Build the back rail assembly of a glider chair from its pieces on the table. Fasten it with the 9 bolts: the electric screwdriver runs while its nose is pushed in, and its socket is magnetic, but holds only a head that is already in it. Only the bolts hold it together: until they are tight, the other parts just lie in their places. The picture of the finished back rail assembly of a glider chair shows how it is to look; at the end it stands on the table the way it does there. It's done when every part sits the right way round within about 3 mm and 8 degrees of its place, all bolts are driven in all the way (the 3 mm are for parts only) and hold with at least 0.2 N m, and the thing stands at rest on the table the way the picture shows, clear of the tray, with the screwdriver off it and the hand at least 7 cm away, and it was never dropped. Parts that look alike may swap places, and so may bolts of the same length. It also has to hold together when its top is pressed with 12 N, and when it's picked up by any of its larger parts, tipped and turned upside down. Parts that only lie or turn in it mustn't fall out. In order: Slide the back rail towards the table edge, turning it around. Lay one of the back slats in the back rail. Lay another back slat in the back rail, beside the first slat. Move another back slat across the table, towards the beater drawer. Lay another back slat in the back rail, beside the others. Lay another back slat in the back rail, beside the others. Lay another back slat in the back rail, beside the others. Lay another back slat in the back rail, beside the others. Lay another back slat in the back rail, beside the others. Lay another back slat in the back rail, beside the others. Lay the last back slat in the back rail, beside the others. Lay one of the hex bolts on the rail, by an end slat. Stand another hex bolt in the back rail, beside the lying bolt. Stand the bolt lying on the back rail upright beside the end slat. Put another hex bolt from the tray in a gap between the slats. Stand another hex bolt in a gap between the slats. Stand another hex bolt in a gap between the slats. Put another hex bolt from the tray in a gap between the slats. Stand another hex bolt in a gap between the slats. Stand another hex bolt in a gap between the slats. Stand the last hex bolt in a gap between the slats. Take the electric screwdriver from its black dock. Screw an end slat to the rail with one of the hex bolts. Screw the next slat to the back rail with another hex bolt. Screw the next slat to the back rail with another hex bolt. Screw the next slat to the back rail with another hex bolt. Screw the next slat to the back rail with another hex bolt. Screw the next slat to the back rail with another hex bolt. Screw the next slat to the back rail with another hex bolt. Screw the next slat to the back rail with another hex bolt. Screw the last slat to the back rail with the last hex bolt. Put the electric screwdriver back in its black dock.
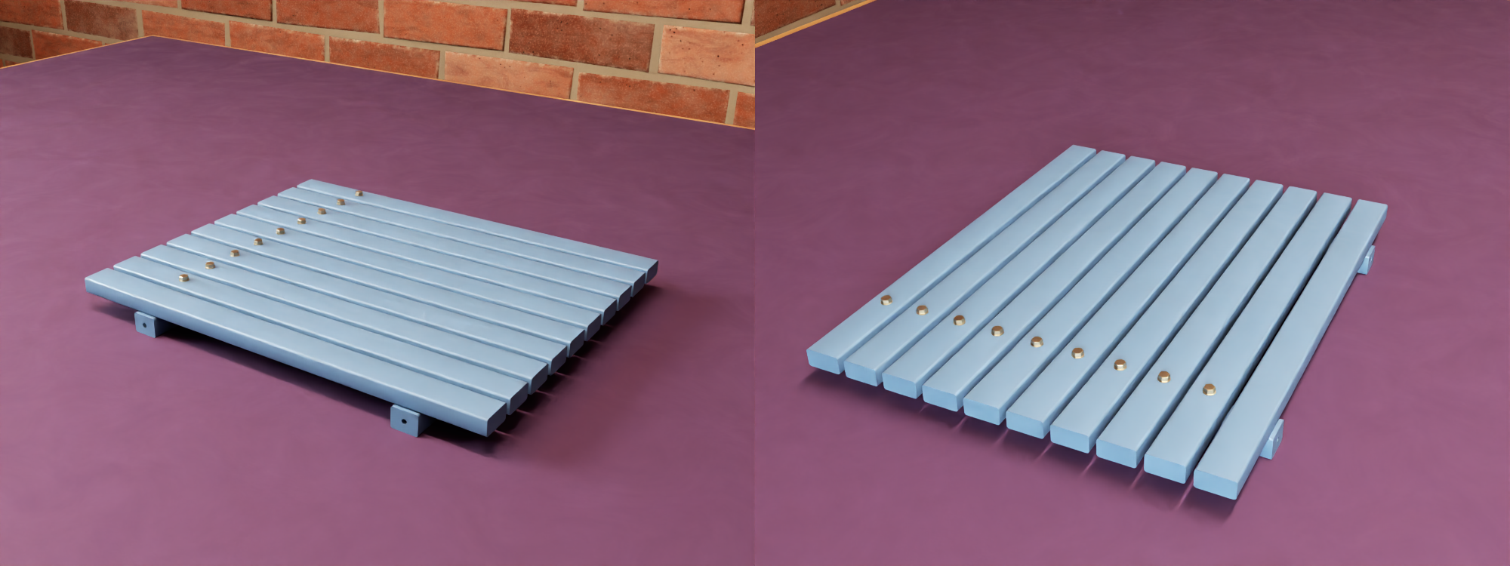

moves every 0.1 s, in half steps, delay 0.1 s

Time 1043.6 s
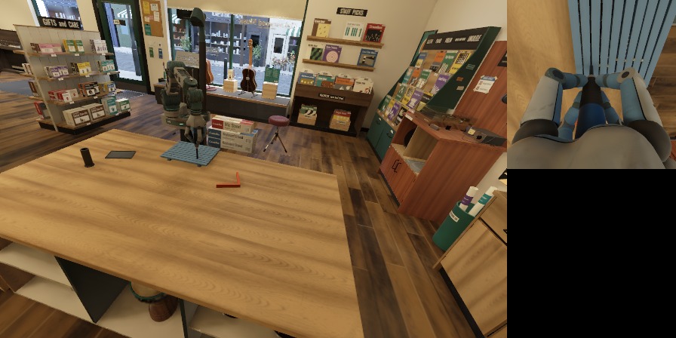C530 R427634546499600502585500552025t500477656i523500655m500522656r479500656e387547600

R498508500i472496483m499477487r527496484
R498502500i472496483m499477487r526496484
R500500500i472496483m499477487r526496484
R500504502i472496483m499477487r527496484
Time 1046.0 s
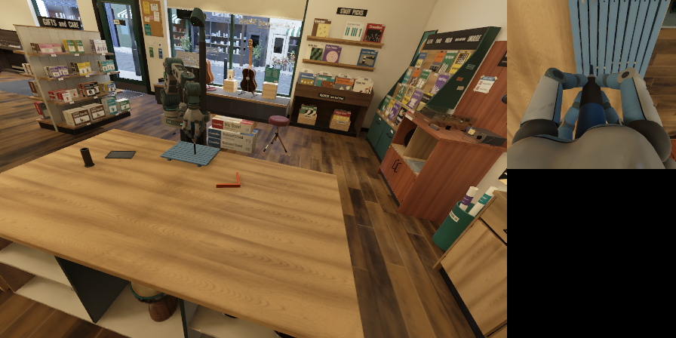C530 R421626549499600501585500552025t500477656i523500655m500522656r479500656e382542605

R411498546i472496483m499477487r527496484
R409498546i472496483m498477487r527496484
R410498544i472496483m498477487r527496484
R424498534i472496483m498477487r527496484
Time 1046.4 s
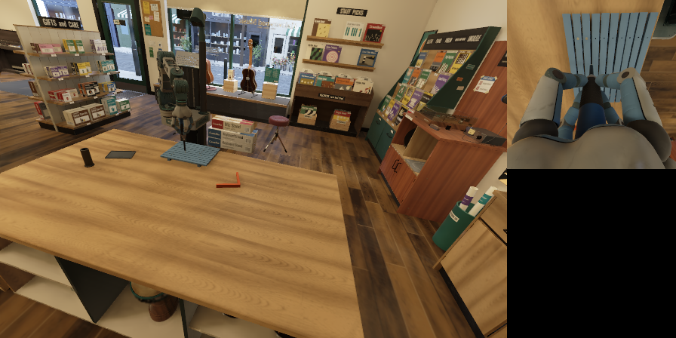C530 R402626559499600501585500552025t500477656i523500655m500522656r479500656e367535615

R448500524i472496483m498477487r527496484
R474504511i472496484m498477487r527496484
R492504502i472496484m498477487r527496484
Rt500516492i472496483m498477487r527496484
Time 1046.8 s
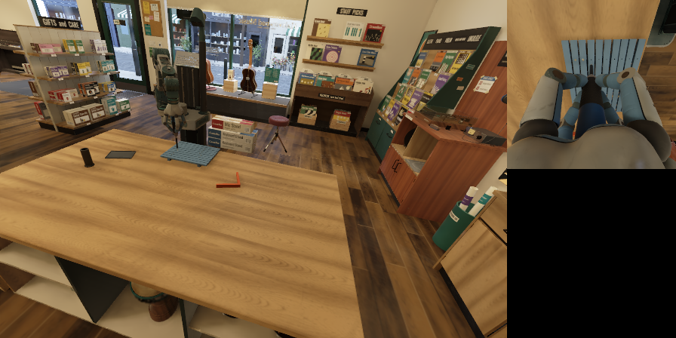C530 R390627564499600501585500552025t500477656i523500655m500522656r479500656e359533621

R502500500i472496483m498477487r527496484
Ri472496483m498477487r527496484
R500498500i472496483m498477487r527496484
Ri472496483m498477487r527496484
